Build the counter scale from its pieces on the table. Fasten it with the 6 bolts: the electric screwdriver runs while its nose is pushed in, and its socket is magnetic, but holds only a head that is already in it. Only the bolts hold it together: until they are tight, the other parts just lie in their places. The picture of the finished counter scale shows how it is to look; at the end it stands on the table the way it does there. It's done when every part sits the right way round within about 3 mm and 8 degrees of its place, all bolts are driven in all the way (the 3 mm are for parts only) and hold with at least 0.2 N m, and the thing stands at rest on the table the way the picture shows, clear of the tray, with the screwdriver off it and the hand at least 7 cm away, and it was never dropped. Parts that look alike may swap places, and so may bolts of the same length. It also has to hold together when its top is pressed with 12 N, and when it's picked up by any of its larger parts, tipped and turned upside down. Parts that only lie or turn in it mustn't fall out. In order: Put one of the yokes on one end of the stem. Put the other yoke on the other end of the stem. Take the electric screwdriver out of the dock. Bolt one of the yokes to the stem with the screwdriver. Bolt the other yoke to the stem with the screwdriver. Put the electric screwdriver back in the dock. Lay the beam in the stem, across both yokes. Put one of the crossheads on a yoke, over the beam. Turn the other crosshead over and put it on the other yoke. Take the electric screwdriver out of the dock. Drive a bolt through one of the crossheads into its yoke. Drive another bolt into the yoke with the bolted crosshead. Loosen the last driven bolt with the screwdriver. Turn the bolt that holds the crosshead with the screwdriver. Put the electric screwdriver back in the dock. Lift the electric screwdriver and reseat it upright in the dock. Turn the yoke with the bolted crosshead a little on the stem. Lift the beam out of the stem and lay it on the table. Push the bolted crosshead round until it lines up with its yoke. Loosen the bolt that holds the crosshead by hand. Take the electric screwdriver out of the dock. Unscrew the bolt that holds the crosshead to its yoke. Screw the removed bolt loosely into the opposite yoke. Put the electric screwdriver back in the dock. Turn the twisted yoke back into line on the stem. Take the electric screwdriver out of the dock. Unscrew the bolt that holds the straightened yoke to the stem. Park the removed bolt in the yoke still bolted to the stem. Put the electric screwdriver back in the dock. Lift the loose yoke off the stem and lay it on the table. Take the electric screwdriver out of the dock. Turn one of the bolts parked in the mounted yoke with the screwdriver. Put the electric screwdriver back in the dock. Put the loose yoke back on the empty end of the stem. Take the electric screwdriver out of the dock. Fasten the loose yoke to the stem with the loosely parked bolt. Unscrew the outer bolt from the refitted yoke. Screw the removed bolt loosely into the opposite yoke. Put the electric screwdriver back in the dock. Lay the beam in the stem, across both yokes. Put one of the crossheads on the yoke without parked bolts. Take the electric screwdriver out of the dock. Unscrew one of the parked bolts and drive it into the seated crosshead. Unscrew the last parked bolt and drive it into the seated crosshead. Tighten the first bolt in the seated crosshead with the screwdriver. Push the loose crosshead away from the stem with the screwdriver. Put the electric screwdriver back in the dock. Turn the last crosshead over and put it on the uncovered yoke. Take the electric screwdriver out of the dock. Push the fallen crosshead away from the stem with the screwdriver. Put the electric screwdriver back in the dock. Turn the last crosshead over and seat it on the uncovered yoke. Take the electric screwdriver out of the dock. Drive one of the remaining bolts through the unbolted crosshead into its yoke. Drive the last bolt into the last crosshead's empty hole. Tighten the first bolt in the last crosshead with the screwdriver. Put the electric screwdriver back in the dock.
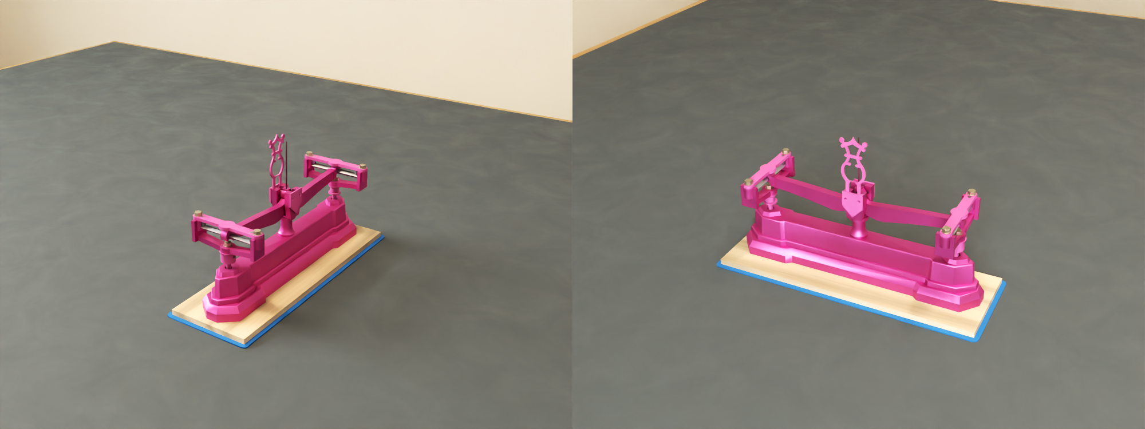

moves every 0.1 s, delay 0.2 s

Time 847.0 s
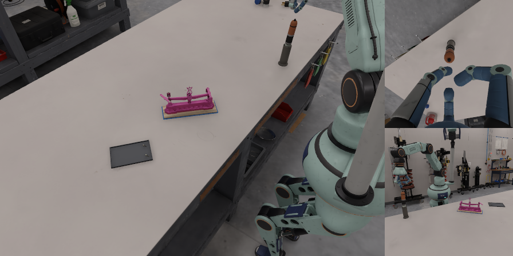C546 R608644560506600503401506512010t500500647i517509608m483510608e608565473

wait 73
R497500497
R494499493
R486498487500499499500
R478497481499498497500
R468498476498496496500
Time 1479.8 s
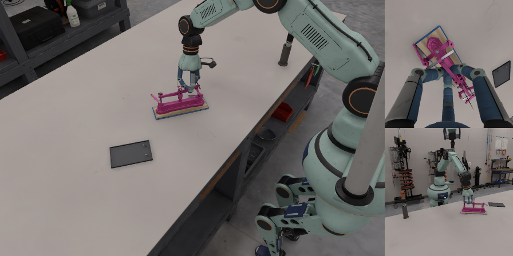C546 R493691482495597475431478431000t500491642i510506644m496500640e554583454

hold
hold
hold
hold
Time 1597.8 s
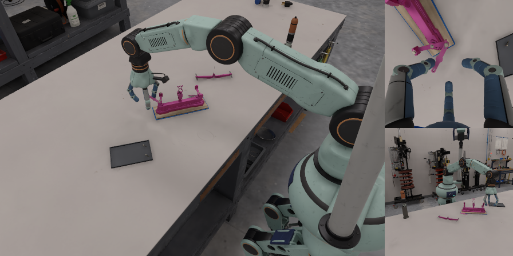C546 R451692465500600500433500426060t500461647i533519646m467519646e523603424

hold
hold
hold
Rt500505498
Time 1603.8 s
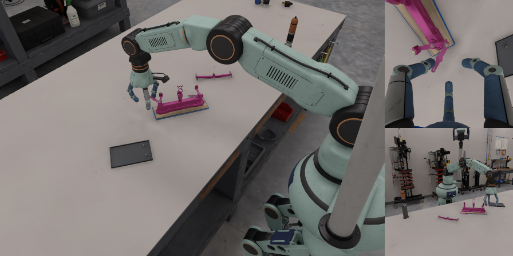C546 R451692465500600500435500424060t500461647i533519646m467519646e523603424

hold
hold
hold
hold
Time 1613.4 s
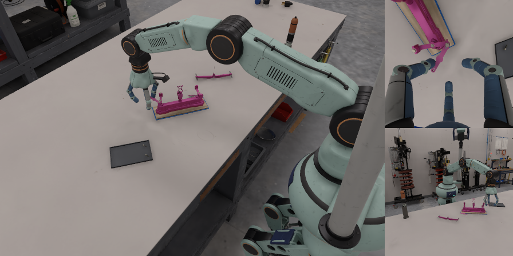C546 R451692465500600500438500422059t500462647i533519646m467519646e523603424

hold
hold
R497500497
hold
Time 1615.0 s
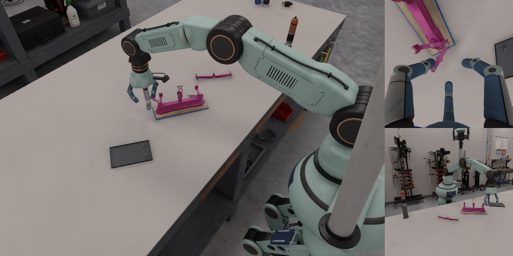C546 R451692465500600500438500422060t500462647i533519646m467519646e523603424

Rt500512497
R497500497500499500500
R497500496500498500500
hold
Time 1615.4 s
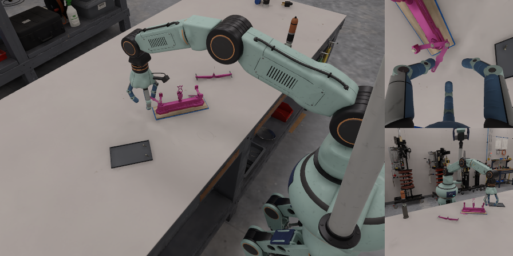C546 R451692465500600500438500422060t500462647i533519646m467519646e523603424

hold
hold
hold
hold
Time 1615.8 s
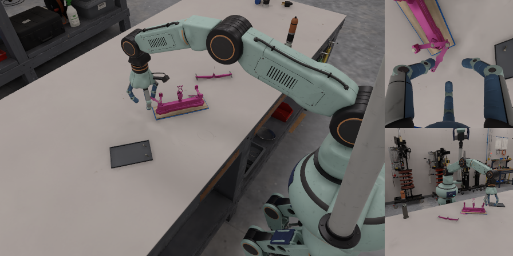C546 R451692465501600500439501421060t500462647i533519646m467519646e523603423

hold
hold
hold
hold
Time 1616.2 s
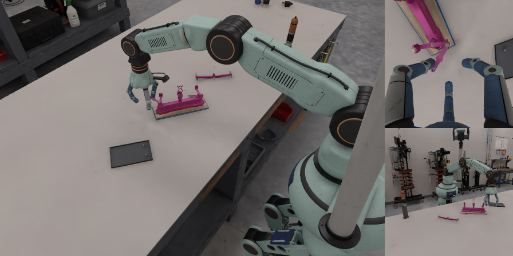C546 R451692465501600500439501421060t500462647i533519646m467519646e523603423

hold
hold
hold
hold
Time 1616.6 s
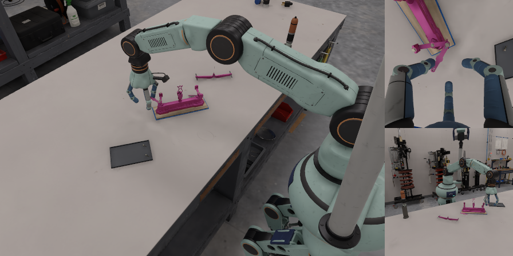C546 R451692465501600500439501421060t500462647i533519646m467519646e523603423

hold
Rt500512496
hold
hold
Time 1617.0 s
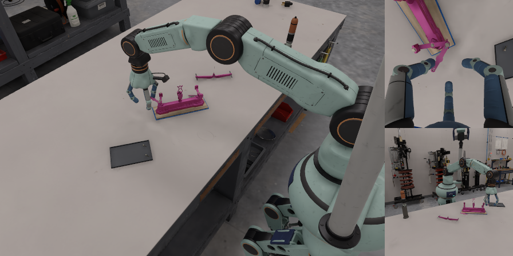C546 R451692465501600500439501421060t500462647i533519646m467519646e523603423

hold
Rt500513497
hold
hold
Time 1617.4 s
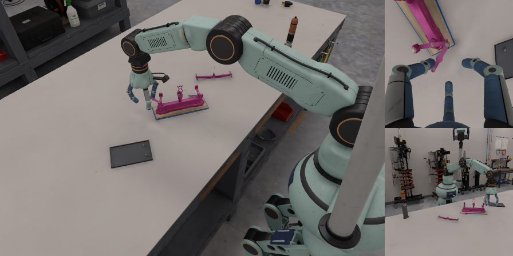C546 R451692465501600500439501421060t500461646i533519646m467519646e523603423

hold
hold
hold
hold
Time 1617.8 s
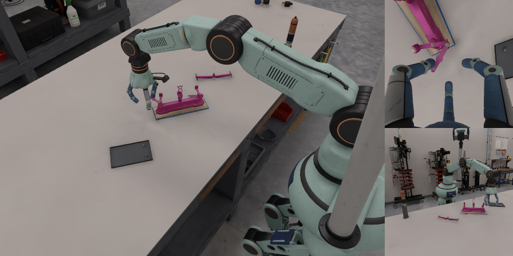C546 R451692465501600500439501421060t500462646i533519646m467519646e523603423

Rt500513498
hold
hold
hold
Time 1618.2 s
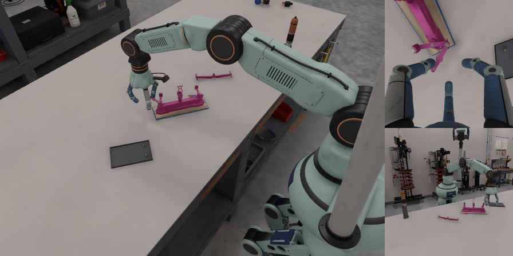C546 R451692465501600500439501421060t500462647i533519646m467519646e523603423

hold
hold
hold
hold
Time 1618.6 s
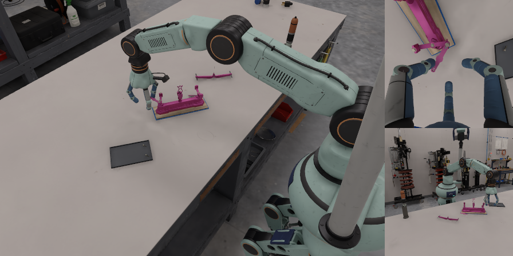C546 R451692465501600500439501421060t500462647i533519646m467519646e523603423

Rt500513497
hold
hold
hold
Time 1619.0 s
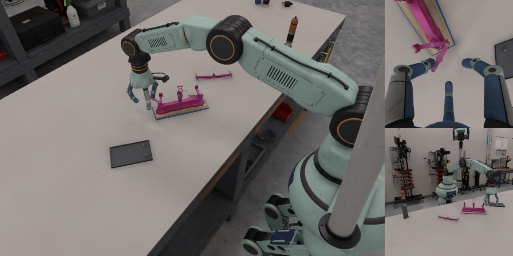C546 R451692465501600500439501421060t500462647i533519646m467519646e523603423

hold
hold
hold
hold
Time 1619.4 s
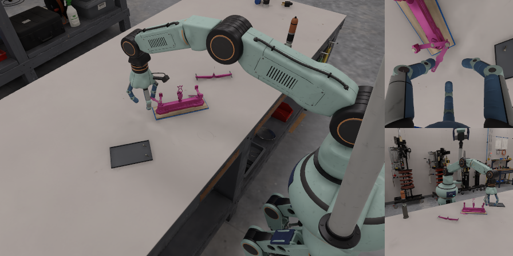C546 R451692465501600500439501421060t500462647i533519646m467519646e523603423

Rt500513496
hold
hold
hold
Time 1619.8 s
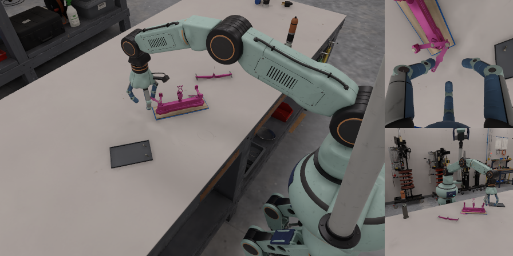C546 R451692465501600500439501421059t500462647i533519646m467519646e523603423

hold
hold
hold
hold
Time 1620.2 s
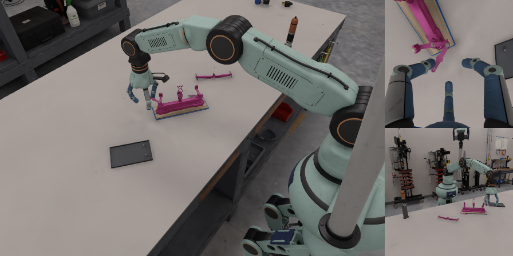C546 R451692465501600500439501421059t500462646i533519646m467519646e523603423

Rt500512497
hold
hold
R497500496499499501500
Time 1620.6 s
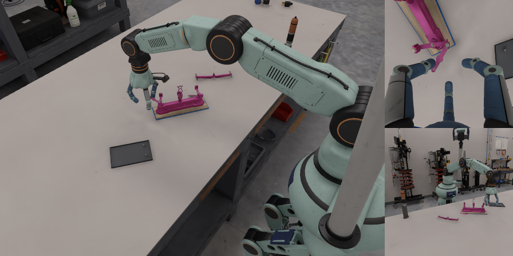C546 R451692465501600500439501421059t500462647i533519646m467519646e523603423

hold
R497499496500499500500
R497500496500498500500
hold
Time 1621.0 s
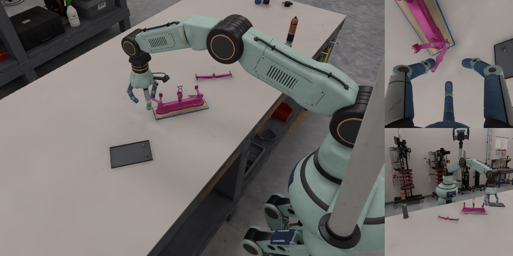C546 R451692464500600500440500420060t500462647i533519646m467519646e523603423

R497500496
hold
hold
hold
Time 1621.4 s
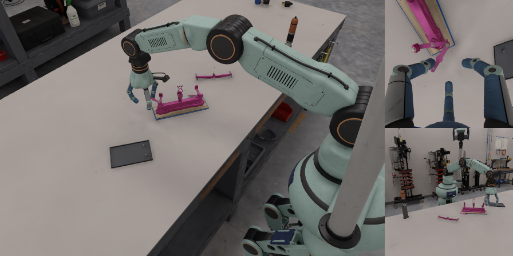C546 R451692464500600500441500419060t500461647i533519646m467519646e523603423

Rt500513497
hold
hold
Rt500514497
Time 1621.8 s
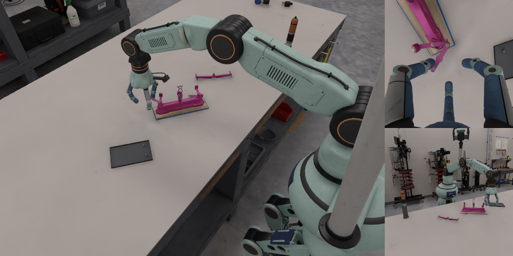C546 R451692464500600500441500419060t500461647i533519646m467519646e523603423

hold
hold
hold
hold
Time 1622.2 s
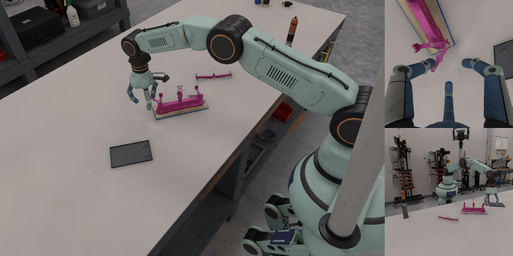C546 R451692464500600500441500419060t500461647i533519646m467519646e523603423

hold
hold
hold
hold
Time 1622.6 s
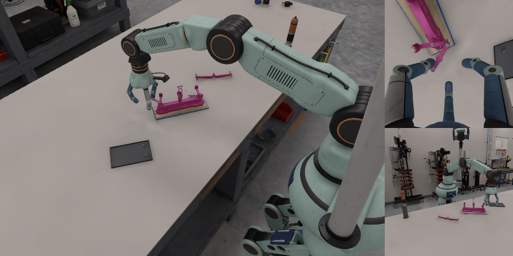C546 R451692464500600500441500419060t500461647i533519646m467519646e523603423

Rt500515497
hold
hold
hold
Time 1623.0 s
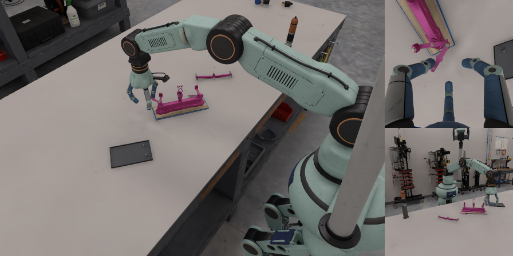C546 R451692464500600500441500419060t500462647i533519646m467519646e523603423

hold
hold
hold
hold
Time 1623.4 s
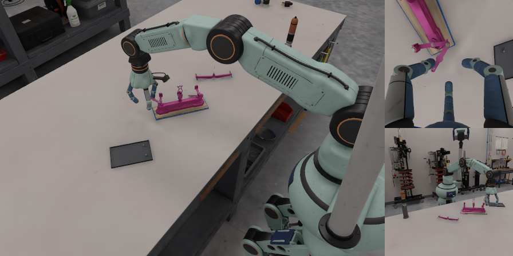C546 R451692464500600500441500419060t500462647i533519646m467519646e523603423

Rt500515496
hold
hold
hold
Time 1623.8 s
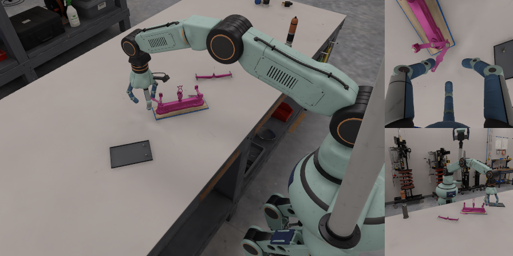C546 R451692464500600500441500419060t500462647i533519646m467519646e523603423

hold
hold
hold
hold
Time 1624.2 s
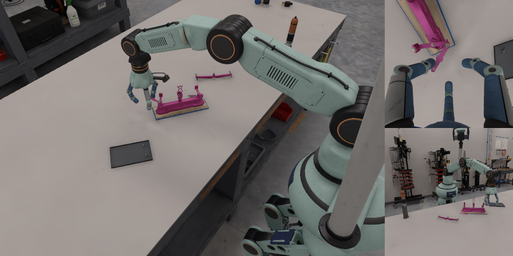C546 R451692464500600500441500419060t500462647i533519646m467519646e523603423

hold
hold
hold
hold
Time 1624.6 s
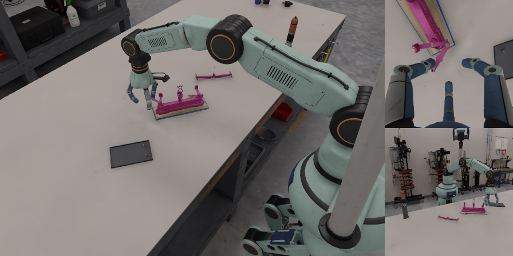C546 R451692464500600500441500419059t500462647i533519646m467519646e523603423

Rt500514495
hold
hold
Rt500514496
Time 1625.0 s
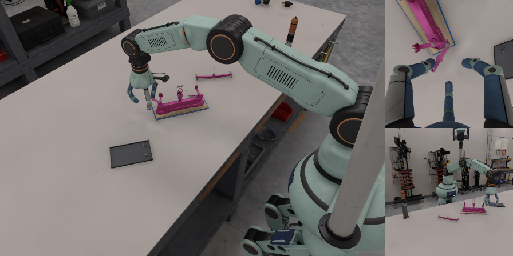C546 R451692464500600500441500419059t500462646i533519646m467519646e523603423

hold
hold
hold
Rt500514497
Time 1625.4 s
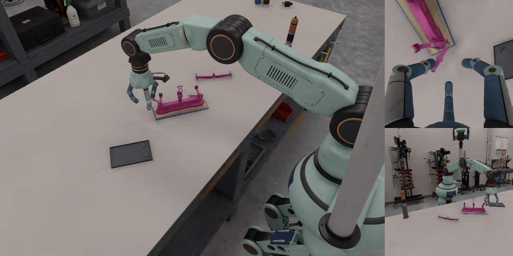C546 R451692464500600500441500419060t500462646i533519646m467519646e523603423

hold
hold
hold
Rt500515497
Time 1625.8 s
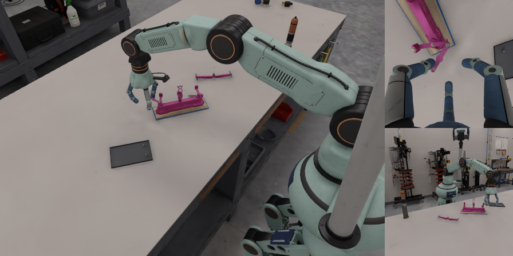C546 R451692464500600500441500419060t500462646i533519646m467519646e523603423

hold
hold
hold
hold
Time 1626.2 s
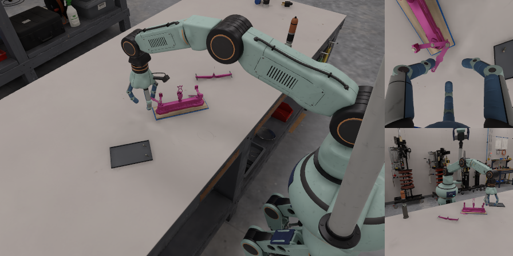C546 R451692464500600500441500419059t500462647i533519646m467519646e523603423

hold
R497500497500502501500
R497500498500503501500
R498500500500504500500
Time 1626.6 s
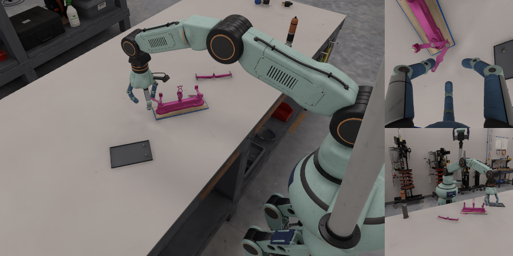C546 R451692464500600500441500420059t500462647i533519646m467519646e523603423

R499500500499506500500
R499500501499506500500t500512496
R500500501500506500500
R500500502500507500500t500509497
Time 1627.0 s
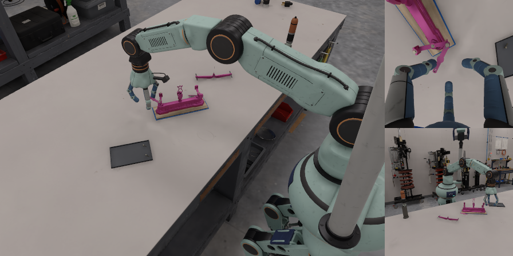C546 R451692466500600500434500425057t500466646i533519646m467519646e523604424

R500498502500507500500t500507498
R500496502500505500500t500505498
R500493502500503501500t500504499
R501489501t500502500
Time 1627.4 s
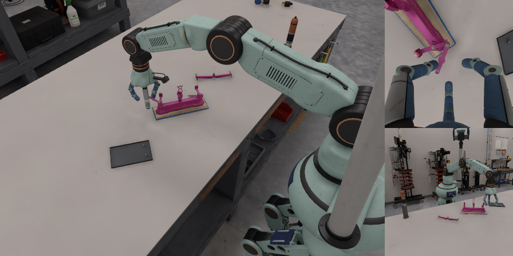C546 R452692467500600500427500431055t500469645i533519646m467519646e524604425

R501485501t500497501
R501482501t500492502
R501482501t500492501
R500486500t500495501
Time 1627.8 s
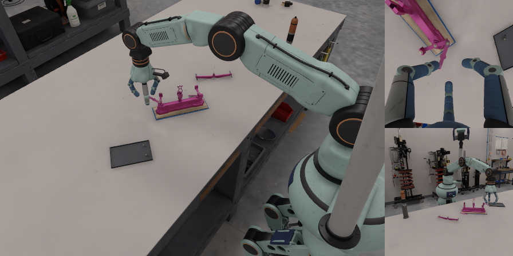C546 R452686467499600500427499432055t500469645i533519646m467519646e524601424

R500491500
R500496500
Rt500499500
hold
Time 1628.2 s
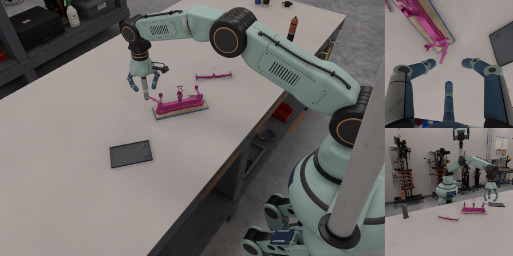C546 R452681467500600500427499432059t500463646i533519646m467519646e525598424

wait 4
Rt500498500i503502500m497502500
R500500500500498500500t500486500i513508500m487508500
R500501500500494500500t500490501i507504501m492504501
R501502500500487500500t500490500i509505500m491505500
R502503500500480500500t500493500i502501500m498501500
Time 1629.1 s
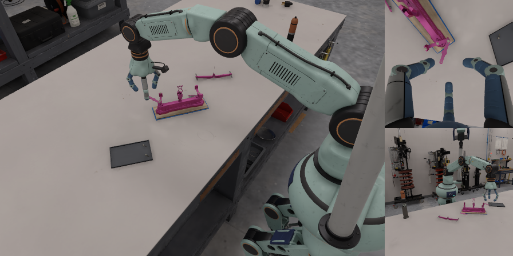C546 R452681467500600500428499430076t500454647i540523647m461523647e525598424

R502505500500476500500t500488500i512507500m489507500
R502508500501473500500t500477500i520512500m480512500
R502510501501475500500t500473500i524514500m476514500
R502512501500481500500t500482499i518510499m482510499
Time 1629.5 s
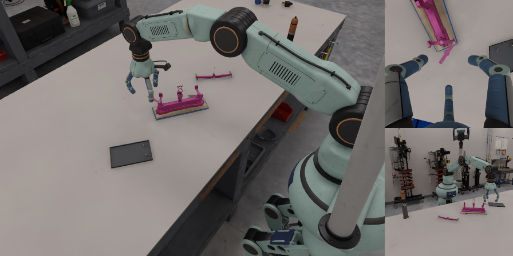C546 R453683467500600500454499411099t500441647i549528647m451528647e526598424

R502515500500487500500i509505499m491505499
R501517500500493500500
R500518499
R500519499
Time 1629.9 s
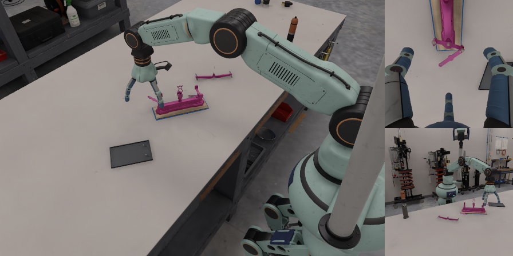C546 R454689467500600500479500402142t500419647i571541647m429541647e525600425

R500517500
R500515501
R500512501
R500508500
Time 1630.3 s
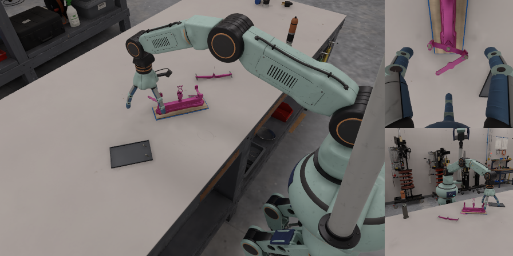C546 R454697467500600500479500402142t500418646i571541647m429541647e524605426

hold
R500501500
hold
hold
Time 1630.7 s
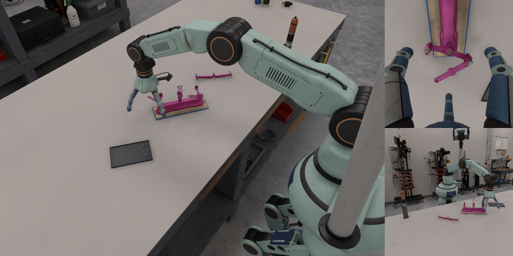C546 R454700467500600500479500402142t500418646i571541647m429541647e524606426

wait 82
R500497500
R500492500
R500487500
R500483499t500507500i494496500m506497500
R499479498500502500500t500512500i489494500m510494500
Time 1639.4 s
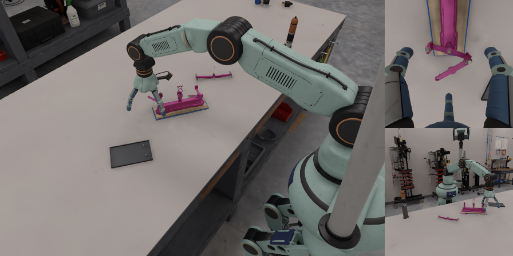C546 R454697467500600500479500402142t500418646i571541647m429541647e524604425

R498478497500505500500t500512500i490495500m509495500
R495480495500510500500t500509500i491495500m509495500
R492485492500515500500t500506500i491494500m509495500
R489492488500520499500t500504500i491494500m509495500
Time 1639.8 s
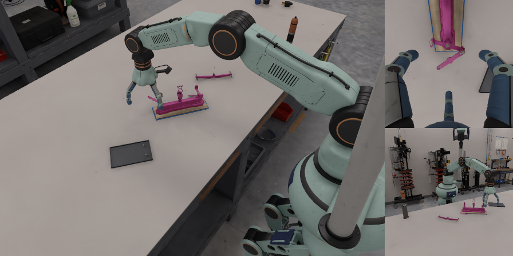C546 R453688466499600500474500404123t500431647i560535647m439535647e525599424

R488498487500522499500t500505500i491495500m509495500
R490505489499518500500t500506500i490495500m509495500
R493510493499512501500t500508500i490495500m509495500
R497512497500506500500t500508500i490494500m509494500
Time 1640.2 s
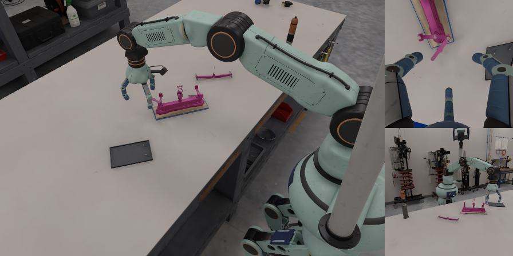C546 R449685462500600500450501414104t500437647i550529647m449530647e523601422

R499512499t500508500i490494500m510494500
R499509500t500508500i496497500m510494500
R500506500t500508500i495497500m505497500
R500506500t500499500i498499499m502499499
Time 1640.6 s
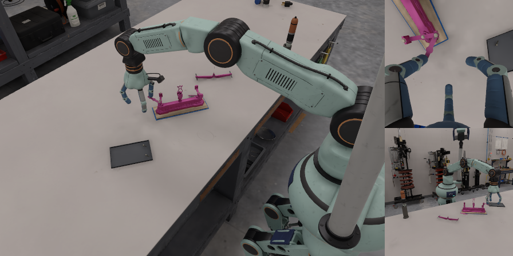C546 R447690460500600500440500420077t500447647i537521647m462522647e521605421

Rt500508499i487493496m511494496
R499506499t500520497i474485490m525486490
Rt500533492i465480481m535480481
R499505498t500533491m527485484
